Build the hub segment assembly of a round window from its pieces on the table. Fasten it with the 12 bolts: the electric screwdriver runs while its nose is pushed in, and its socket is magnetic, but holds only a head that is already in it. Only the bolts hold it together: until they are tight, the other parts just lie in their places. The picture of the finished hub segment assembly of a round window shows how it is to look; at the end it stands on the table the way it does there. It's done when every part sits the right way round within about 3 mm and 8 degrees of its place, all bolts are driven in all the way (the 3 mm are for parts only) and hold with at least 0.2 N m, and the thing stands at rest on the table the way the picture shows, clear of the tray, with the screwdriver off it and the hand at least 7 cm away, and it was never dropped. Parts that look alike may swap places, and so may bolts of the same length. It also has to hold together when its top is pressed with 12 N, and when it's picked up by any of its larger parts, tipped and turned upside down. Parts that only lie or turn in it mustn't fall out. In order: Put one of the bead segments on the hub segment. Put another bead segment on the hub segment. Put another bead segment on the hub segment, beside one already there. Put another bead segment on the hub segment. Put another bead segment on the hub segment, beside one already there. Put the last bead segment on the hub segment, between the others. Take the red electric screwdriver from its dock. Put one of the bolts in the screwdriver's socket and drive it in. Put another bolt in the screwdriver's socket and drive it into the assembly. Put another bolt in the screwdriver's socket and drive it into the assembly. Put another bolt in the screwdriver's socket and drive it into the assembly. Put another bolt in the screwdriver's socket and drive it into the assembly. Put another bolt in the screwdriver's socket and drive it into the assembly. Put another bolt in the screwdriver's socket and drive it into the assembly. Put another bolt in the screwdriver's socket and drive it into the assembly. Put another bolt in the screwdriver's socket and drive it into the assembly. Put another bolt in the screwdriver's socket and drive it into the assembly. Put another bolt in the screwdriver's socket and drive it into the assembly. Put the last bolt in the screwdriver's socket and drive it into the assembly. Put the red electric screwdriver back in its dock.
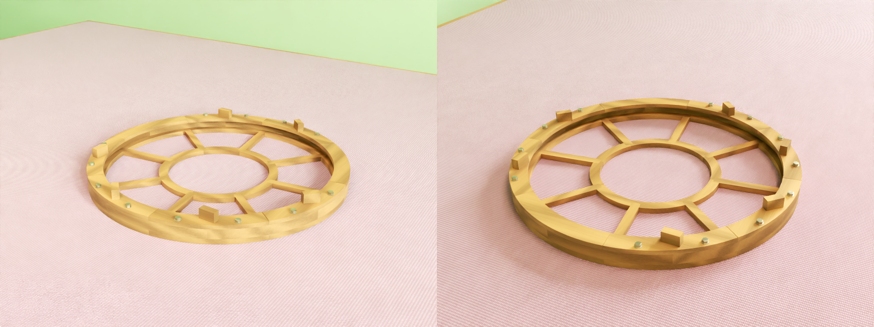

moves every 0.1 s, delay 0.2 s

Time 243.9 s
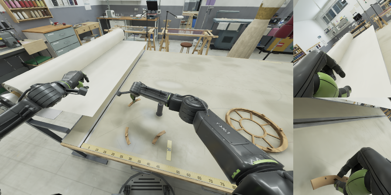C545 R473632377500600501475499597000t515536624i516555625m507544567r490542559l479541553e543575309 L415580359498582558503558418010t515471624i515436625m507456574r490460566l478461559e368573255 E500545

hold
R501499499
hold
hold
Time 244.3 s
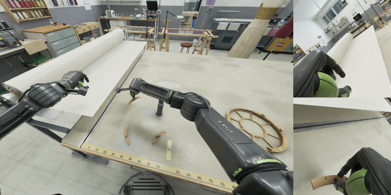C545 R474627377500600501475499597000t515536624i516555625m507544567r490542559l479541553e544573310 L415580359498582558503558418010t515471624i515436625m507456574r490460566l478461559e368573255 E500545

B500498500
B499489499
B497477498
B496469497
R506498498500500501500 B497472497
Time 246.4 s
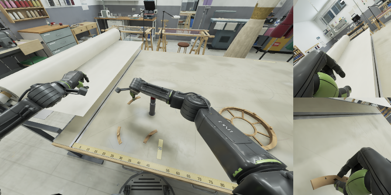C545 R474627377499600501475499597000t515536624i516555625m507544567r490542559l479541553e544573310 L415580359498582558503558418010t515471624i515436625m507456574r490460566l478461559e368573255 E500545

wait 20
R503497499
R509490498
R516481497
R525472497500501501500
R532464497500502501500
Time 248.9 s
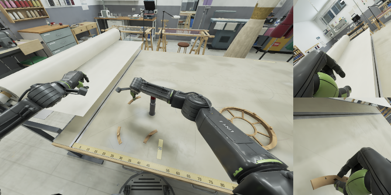C545 R475625377499600501475499597000t515536624i516555625m507544567r490542559l479541553e546573310 L415580359499582558503558418010t515471624i515436625m507456574r490460566l478461559e368573255 E500545

R534462496
R534462495501501500500e533482500
R534463497
R535465498500502501500
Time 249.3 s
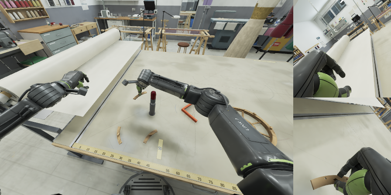C545 R487611376498600502477498597000t515536624i516555625m507544567r490542559l479541553e560568311 L415580359499582558503558418010t515471624i515436625m507456574r490460566l478461559e367573255 E500545

R536469497
R537473496500501500500
R540477496500501500500
R542482496500501501500e531491488
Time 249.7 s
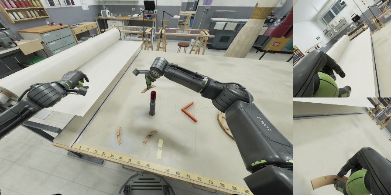C545 R502596375497600503479496598000t515536624i516555625m507544567r490542559l479541553e574561309 L415580359499582558503558418010t515471624i515436625m507456574r490460566l478461559e367573255 E500545

R545488495500502501500 Le500500501
R547492494e533498483
R548496494500501500500
R548494496
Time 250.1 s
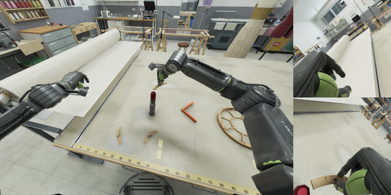C545 R520589373496600504482495598000t515536624i516555625m507544567r490542559l479541553e588559303 L415580359498582558503558418010t515471624i515436625m507456574r490460566l478461559e367573255 E500545

R548500496500502500500
R548500497
R548501496500501501500
R548500495500502501500e525498475
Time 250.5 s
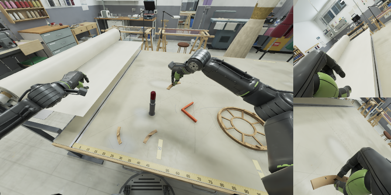C545 R541588371496600505484495599000t515536624i516555625m507544567r490542559l479541553e602559294 L415580359498582558503558418010t515471624i515436625m507456574r490460566l478461559e367573255 E500545

R550499494
R551498494501501500500
R550498494501501501500
R548500494500502501500
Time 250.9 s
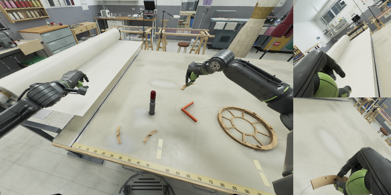C545 R563587369496600505486495599000t515536624i516555625m507544567r490542559l479541553e613557282 L415579359498582558503558418010t515471624i515436625m507456574r490460566l478461559e367573255 E500545

R547501495
R546505495501501500500e512497480
R545509495501502500500 L500499499
R543513495
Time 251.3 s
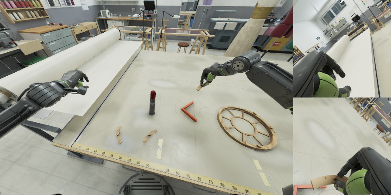C545 R587588367495600506488493599000t515536624i516555625m507544567r490542559l479541553e621557270 L415579359498582558503558418010t515471624i515436625m507456574r490460566l478461559e367573255 E500545

R539518495501501500500
R537524496501501500500
R535530496
R533535496501501500500
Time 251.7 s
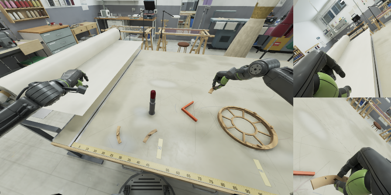C545 R603593365495600507490492599000t515536624i516555625m507544567r490542559l479541553e623557264 L415578359498582558503558418010t515471624i515436625m507456574r490460566l478461559e367572256 E500545

R531536497501502500500
R530535498
R529536497500501500500
R529538497501501500500
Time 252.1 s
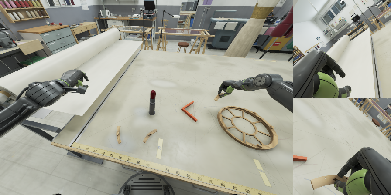C545 R619608364494600508492492599000t516536624i516555625m507544567r490542559l479541553e624561261 L415578359498582558503558418010t515471624i515436625m507456574r490460566l478461559e367572256 E500545

R529537497501501500500e493512507
R528534496
R523527497501501500500
R514520497
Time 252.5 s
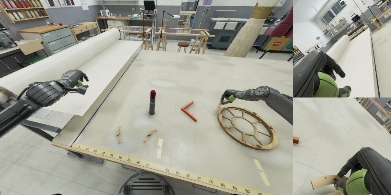C545 R632626362494599508493491599000t516536624i516555625m507544567r490542559l479541553e622567263 L415579359498582558503558418010t515471624i515436625m507456574r490460566l478461559e367573255 E500545

R507507498
hold
hold
hold
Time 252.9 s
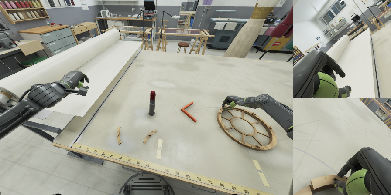C545 R639636361494599509494490599000t516536624i516555625m507544567r490542559l479541553e619573266 L415580359498582558503558418010t515471624i515436625m507456574r490460566l478461559e366573255 E500545

R500499499
hold
hold
hold
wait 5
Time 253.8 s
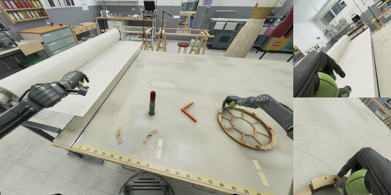C545 R639636361494599509494490599000t516536624i516555625m507544567r490542559l479541553e619573266 L415580359498582558503558418010t515471624i515436625m507456574r490460566l478461559e367573255 E500545

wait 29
Rt500505498
hold
Rt500505499
hold
Rt501505499
hold
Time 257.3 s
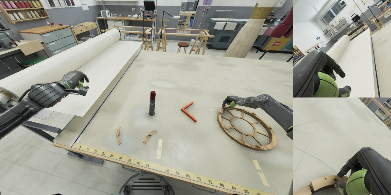C545 R639636361494599509494490599000t515536624i517555625m507544567r490542559l479541553e619573266 L415580359498582558503558418010t515471624i515436625m507456574r490460566l478461559e367573255 E500545

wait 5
R499499500
R500503500499499499500
R501506500499498498500
R500505500
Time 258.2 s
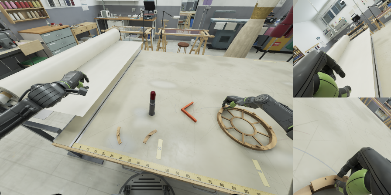C545 R639636362494599509494491599000t515536624i516555625m507544567r490542559l479541553e619573266 L415580359498582558503558418010t515471624i515436625m507456574r490460566l478461559e367573255 E500545

R500503499500499500500
R500501498
R500501496
R500501497t502505498
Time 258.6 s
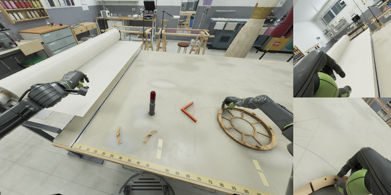C545 R640639362495600508491492599000t515536624i516555625m507544567r490542559l479541553e618575268 L415580359498582558503558418010t515471624i515436625m507456574r490460566l478461559e367573255 E500545

R500500498
R500501498t502504499
hold
Rt501504499
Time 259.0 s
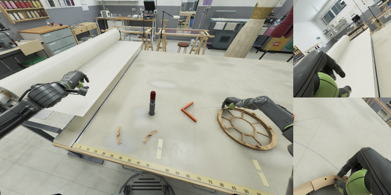C545 R640640361495600508491491599000t515536624i516555625m507544567r490542559l479541553e618575268 L415580359498582558503558418010t515471624i515436625m507456574r490460566l478461559e367573255 E500545

hold
hold
hold
hold
hold
hold
hold
hold
hold
hold
hold
hold
hold
hold
hold
hold
hold
hold
hold
hold
Ri501495498
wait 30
R500500499
R500498499
R500496499
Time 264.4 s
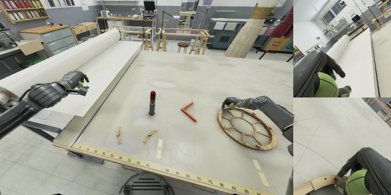C545 R640640361495600508491491599000t515536624i517555625m507544567r490542559l479541553e618575268 L415580359498582558503558418010t515471624i515436625m507456574r490460566l478461559e367573255 E500545

R499494501501502501500
R498494502503504502500
R498496500
hold
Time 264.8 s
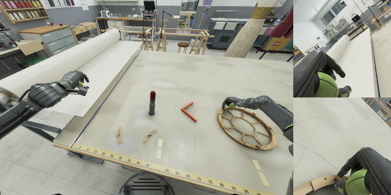C545 R640639361494599508493491599000t515536624i517555625m507544567r490542559l479541553e618574267 L415580359498582558503558418010t515471624i515436625m507456574r490460566l478461559e366573255 E500545

hold
hold
R499498500
hold
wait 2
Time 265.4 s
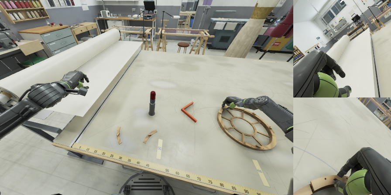C545 R640638362494599511495489599000t515536624i517555625m507544567r490542559l479541553e619574266 L415580359498582558503558418010t515471624i515436625m507456574r490460566l478461559e367573255 E500545

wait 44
R499499499
R499501500500501500500
R499503500499501499500
R499503499498500499500t502505499i500495499
R501501497
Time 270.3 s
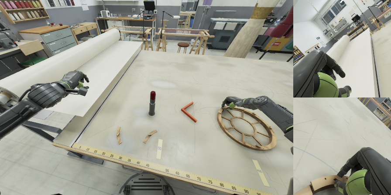C545 R639639362494599510496489599000t515536624i517555625m507544567r490542559l479541553e619574266 L415580359498582558503558418010t515471624i515436625m507456574r490460566l478461559e367573255 E500545

R501500496
R501500497
R500500498
R500500498t501504499
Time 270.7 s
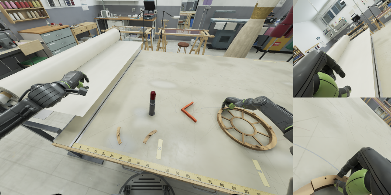C545 R640640361494599509496491599000t516536624i516555625m507544567r490542559l479541553e619575266 L415580359498582558503558418010t515471624i515436625m507456574r490460566l478461559e367573255 E500545

hold
R500500498i501494498
hold
hold
hold
